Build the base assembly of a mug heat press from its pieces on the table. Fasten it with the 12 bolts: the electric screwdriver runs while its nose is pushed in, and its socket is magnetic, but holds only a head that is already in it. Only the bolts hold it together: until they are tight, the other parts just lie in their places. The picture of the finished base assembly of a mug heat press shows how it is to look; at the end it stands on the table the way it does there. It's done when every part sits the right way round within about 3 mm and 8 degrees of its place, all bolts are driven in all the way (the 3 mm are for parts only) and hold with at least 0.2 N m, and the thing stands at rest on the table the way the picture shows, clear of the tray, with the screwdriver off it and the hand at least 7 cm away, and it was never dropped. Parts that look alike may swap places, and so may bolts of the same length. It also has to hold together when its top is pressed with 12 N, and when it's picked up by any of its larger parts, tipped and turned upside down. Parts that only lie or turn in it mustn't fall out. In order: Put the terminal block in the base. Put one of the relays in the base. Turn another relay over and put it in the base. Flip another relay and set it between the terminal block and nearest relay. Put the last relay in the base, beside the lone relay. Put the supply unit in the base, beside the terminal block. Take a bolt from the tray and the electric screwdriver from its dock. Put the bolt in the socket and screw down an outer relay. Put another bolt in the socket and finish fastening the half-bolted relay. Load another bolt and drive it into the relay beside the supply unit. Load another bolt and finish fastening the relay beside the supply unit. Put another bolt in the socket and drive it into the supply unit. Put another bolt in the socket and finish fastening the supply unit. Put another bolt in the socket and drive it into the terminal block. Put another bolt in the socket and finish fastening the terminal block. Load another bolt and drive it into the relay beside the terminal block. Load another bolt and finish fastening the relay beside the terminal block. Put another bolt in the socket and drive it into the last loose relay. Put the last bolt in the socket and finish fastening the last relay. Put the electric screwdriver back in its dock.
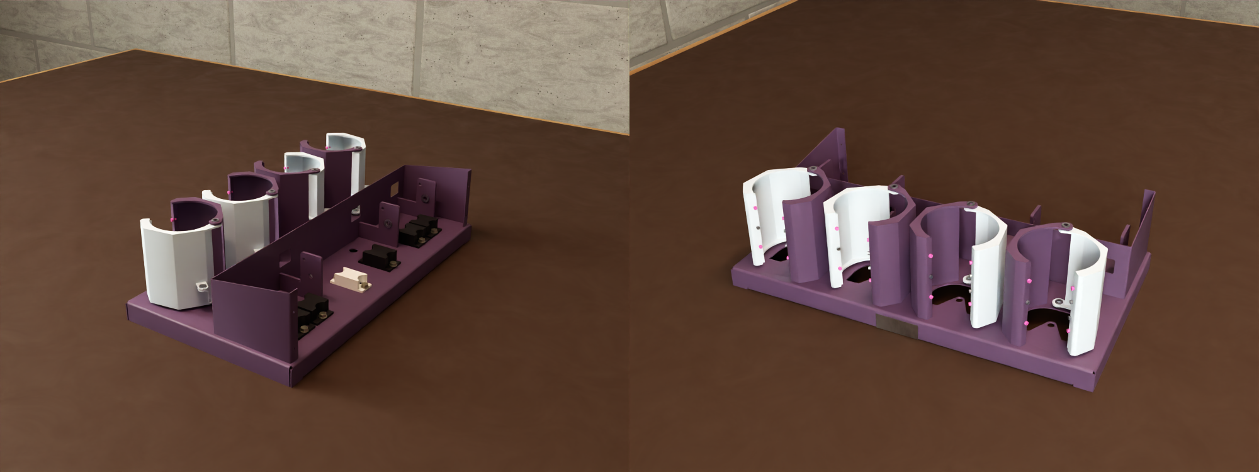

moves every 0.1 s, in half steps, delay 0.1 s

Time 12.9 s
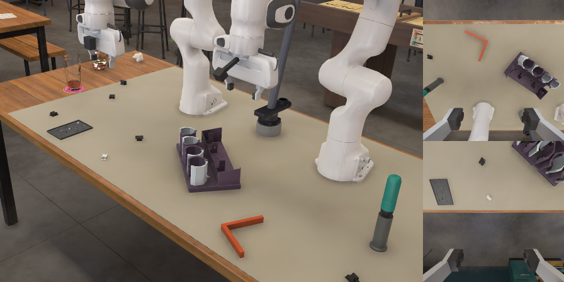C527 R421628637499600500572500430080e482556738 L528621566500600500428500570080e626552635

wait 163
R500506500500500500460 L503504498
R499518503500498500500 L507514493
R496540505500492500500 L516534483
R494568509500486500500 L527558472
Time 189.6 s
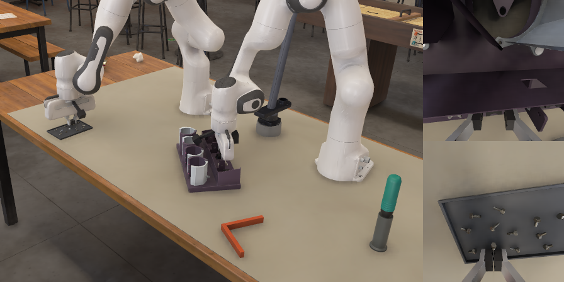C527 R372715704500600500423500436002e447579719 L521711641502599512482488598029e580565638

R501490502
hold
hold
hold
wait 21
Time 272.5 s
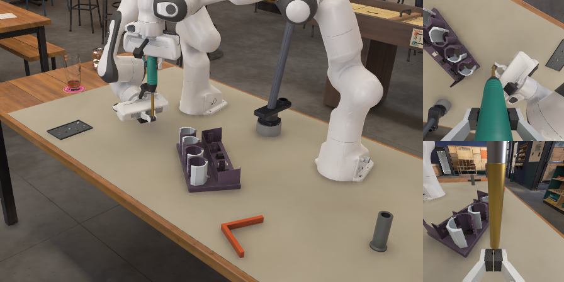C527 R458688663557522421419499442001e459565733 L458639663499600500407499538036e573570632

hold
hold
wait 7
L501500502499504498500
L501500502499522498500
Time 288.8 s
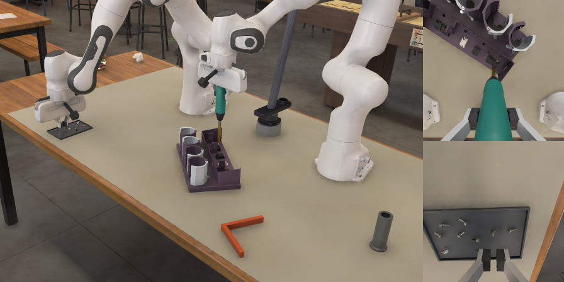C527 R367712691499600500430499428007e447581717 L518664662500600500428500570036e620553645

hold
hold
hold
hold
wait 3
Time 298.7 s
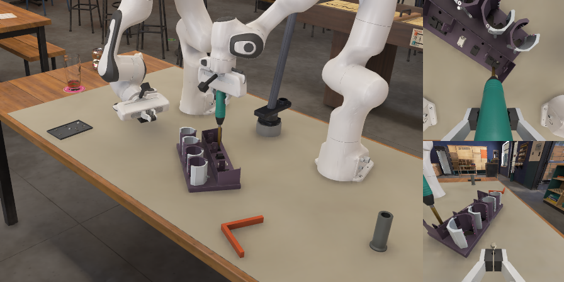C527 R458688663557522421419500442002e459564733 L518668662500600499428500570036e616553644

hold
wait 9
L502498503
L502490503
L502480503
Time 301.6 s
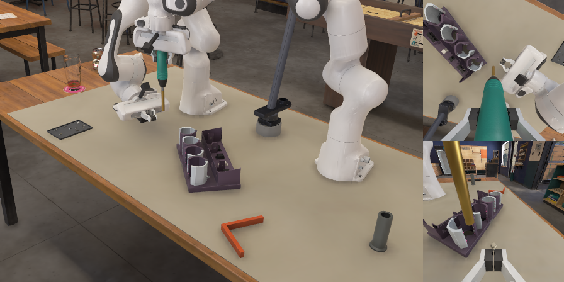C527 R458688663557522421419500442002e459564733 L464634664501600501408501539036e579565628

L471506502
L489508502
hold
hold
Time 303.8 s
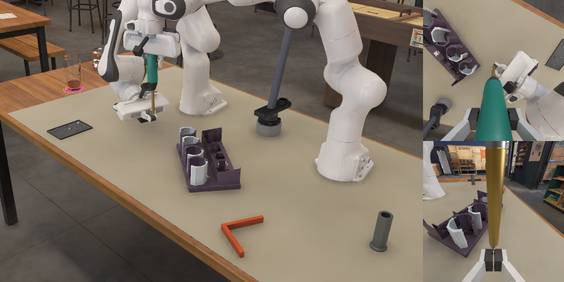C527 R458688663557522421419500442002e459564733 L458638663500600500407500538036e572571627

L500502500
L499502498
L499502498
hold
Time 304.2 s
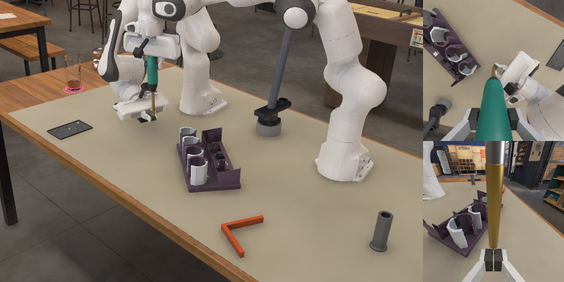C527 R458688663557522421419500442002e459564733 L458639663500600501407500538036e571571627

L500502500
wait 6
L500502500500506500500
L500500500500526500500
L498500501501546502500
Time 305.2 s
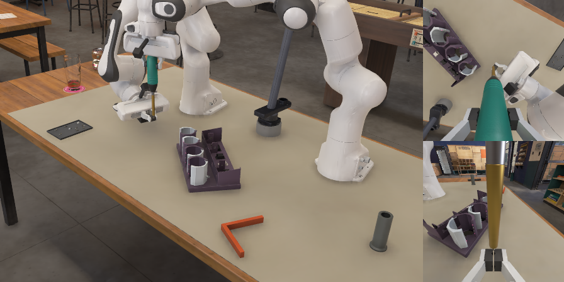C527 R458688663557522421419500442002e459564733 L458639663500600500409500542036e571571626

L498500501501554502500
L498496501500554500500
L498498501498556501500e496504486
L500498500501556502500
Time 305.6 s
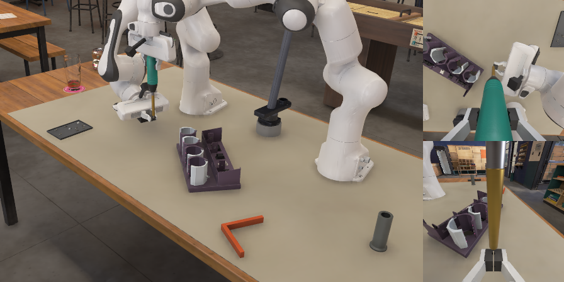C527 R458688663557522421419500442001e459564733 L457639663501600500433500574036e570572625

L499498498501554502500
L500498500501554502500
L499498503498556501500
L498498501500554500500
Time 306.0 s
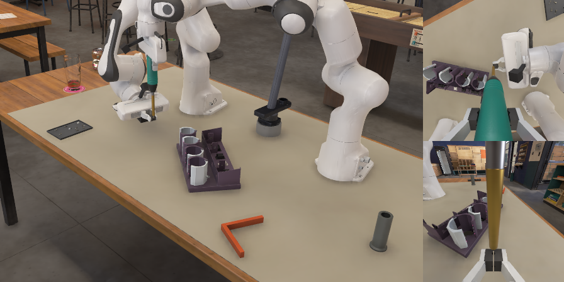C527 R458688663557522421419500442001e459564733 L458639663500600500469500595036e570573623

L498498501501554502500
L500498500501550502500
L498500501501530502500
hold
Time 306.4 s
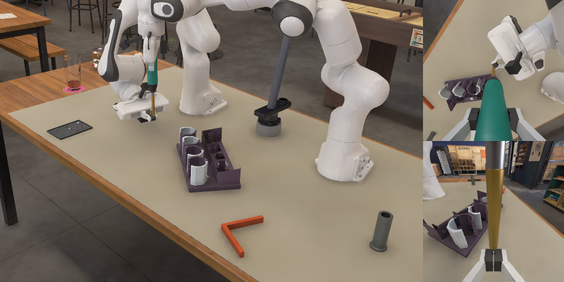C527 R458688663557522421419500442001e459564733 L458639664500600500507500600036e569573621

hold
hold
hold
hold
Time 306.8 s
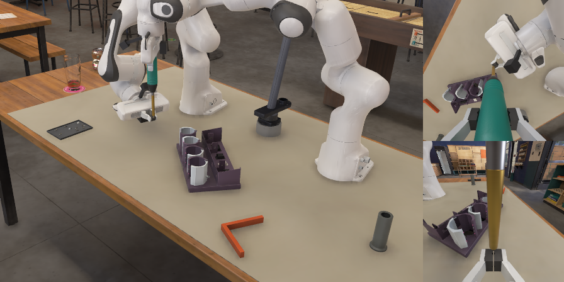C527 R458688663557522421419500442001e459564733 L457639663501600500507500600036e569574621

hold
hold
hold
hold
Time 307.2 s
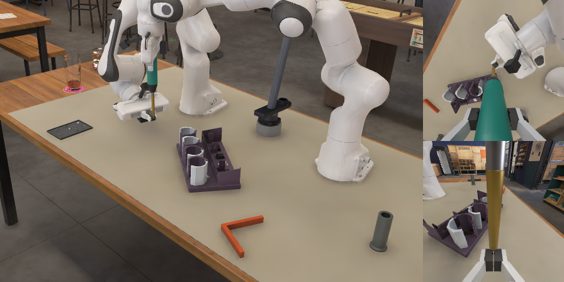C527 R458688663557522421419500442001e459564733 L457639663501600500507500600036e569574621

hold
hold
hold
hold
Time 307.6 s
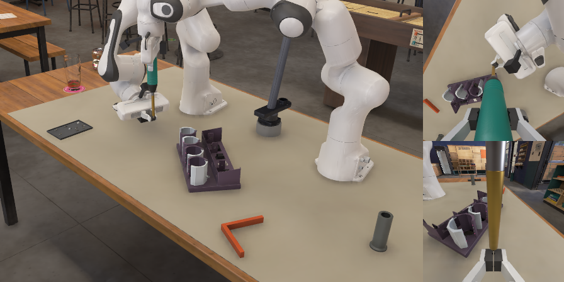C527 R458688663557522421419500442001e459564733 L457639663501600500507500600036e569574621

hold
hold
hold
L500498500
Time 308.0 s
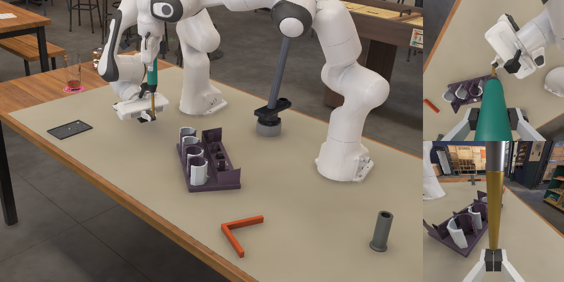C527 R458688663557522421419500442001e459564733 L457639663501600500507500600036e569574621

hold
hold
hold
R500500500500500500515
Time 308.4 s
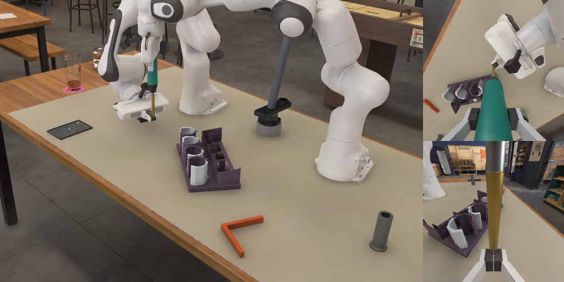C527 R458688663557522421419500442002e459564733 L458639663501600500507500600036e569573621

R500502500500500500507
hold
hold
hold
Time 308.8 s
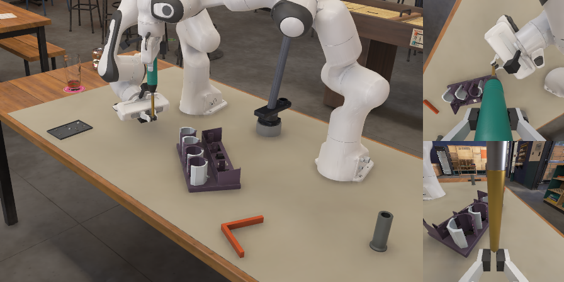C527 R458688663557522421419500442007e459565733 L457639664500600501507499600036e569573621

R496498505499500503500
R489496516500500504504
R471494532501496513500
R450494548502494527500
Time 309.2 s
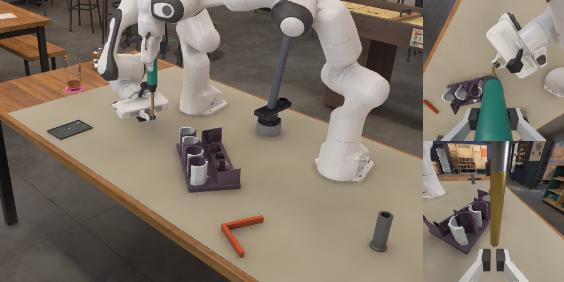C527 R457688666557524421419498441007e459564734 L457639663500600501507499600036e569573621

R428500547502490541500 L509498499500498500500
R412510533504484552500 L522496498500494500500
R400518517506478562500 L546492495500482500500
R393520510506474567500 L574490490500466500500
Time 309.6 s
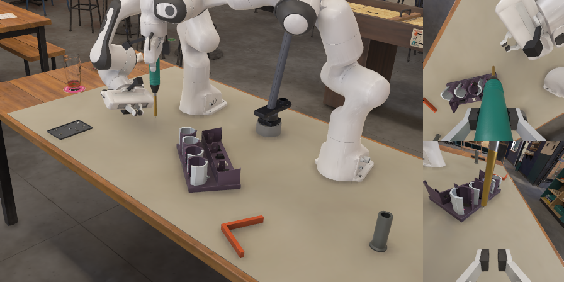C527 R441689674553542427430474434011e462561739 L461639663500600501504499600036e571572621

R395522506509468567500 L594490484499450498500
R397524505512462568500 L606490481499436498500
R399522504515458566500 L612490483499428498500
R402522504516456563500 L612492483499428498500
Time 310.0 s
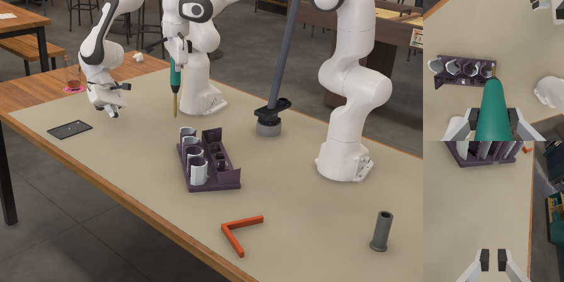C527 R419693676543570442468452418011e461562737 L481638660499600501464499593036e591559627

R404522505518452559500 L606510481499440498500
R404524508521450557500 L601532480499454498500
R400526505524448554500 L587558481498472497500
R399528504525444548500 L569576486
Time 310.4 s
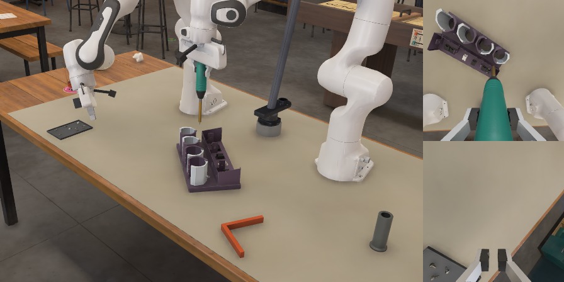C527 R398698678525590466518461410011e457566733 L502642656499600501430499571036e615554646

R398534502525446541500 L550582490499498498500
R397538500525450536500 L535572492
R402542504522458529500 L520556497
R411544508520466521500 L509542499
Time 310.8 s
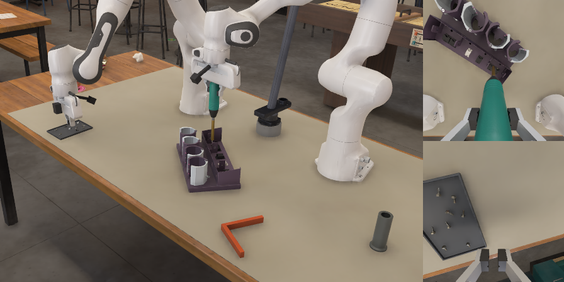C527 R377705678508599490560487421011e450574724 L512659654500600500428500570036e619554649

R428538509514478515500 L502524499
R453528503508486509500 L500508500
R474514500503494505500
R490506499
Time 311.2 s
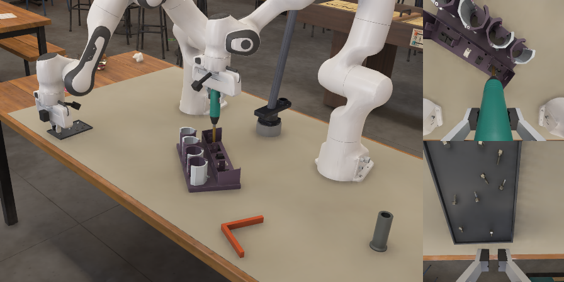C527 R363712679500600499572499430011e443585718 L513664654500600500428500570036e616554647

L500498500
hold
hold
hold
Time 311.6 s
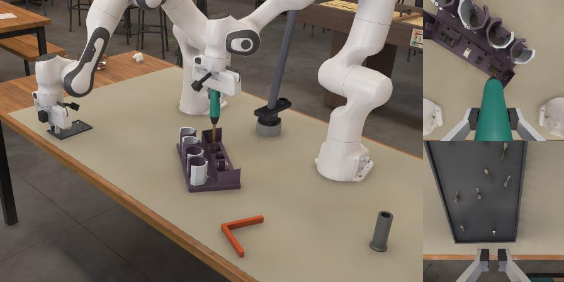C527 R363712679500600499572500430011e443585718 L513664654500600500428500570036e616554647

hold
hold
hold
hold
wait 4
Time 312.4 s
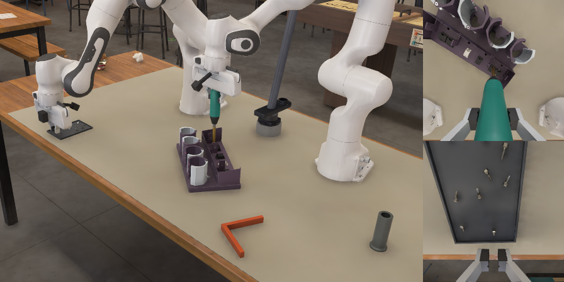C527 R363712679500600499572500430011e443585718 L513664654500600500428500570036e616554647

hold
hold
hold
hold
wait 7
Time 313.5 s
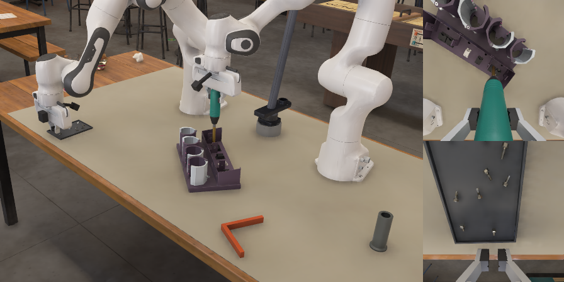C527 R363712679500600499572500430011e443585718 L513664654500600500428500570036e616554647

hold
hold
hold
hold
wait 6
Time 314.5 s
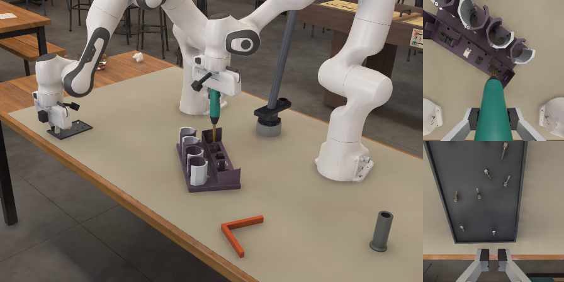C527 R363712679500600499572500430011e443585718 L513664654500600500428500570036e616554647

hold
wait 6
R501502502
R508502509 L501500502
R517504516 L501502502
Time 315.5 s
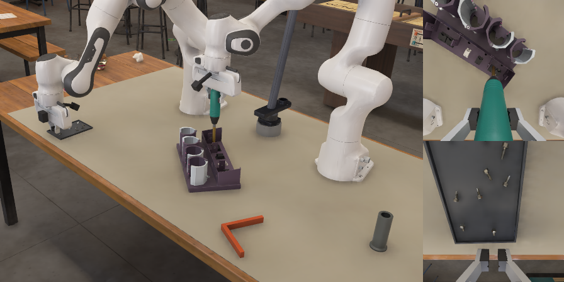C527 R363712679500600499572500430011e443585718 L513664654500600500428500570036e616554647

R520506518 L501504502
R520510518 L500504500
R514512515 L500504500
R507512507 L500504500
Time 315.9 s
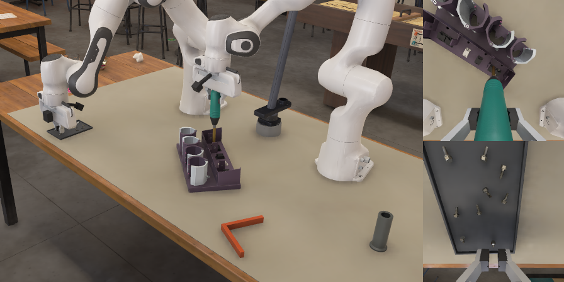C527 R367714684500600499572500430011e443583719 L513665654500600500428500570036e615554646

R504510502
R503508501 L500504500
hold
R500504500
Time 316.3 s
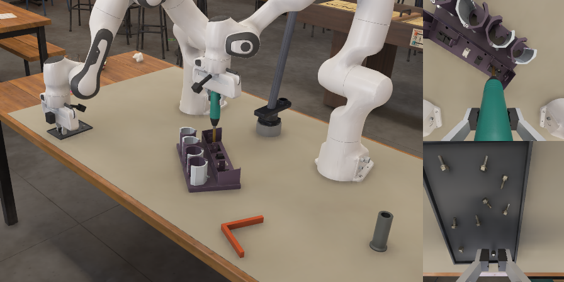C527 R368715684500600499572500430011e443584719 L513666654500600500429500570036e614554646

R500504500 L500496500
hold
hold
R500500500500500500495
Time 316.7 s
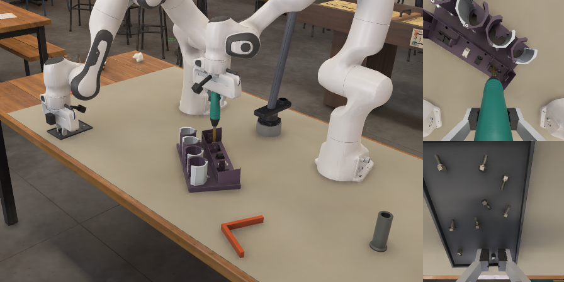C527 R368716684500600499572500430011e443584719 L513666654500600500428500570036e615554646

hold
hold
hold
hold
R500500500500500500497
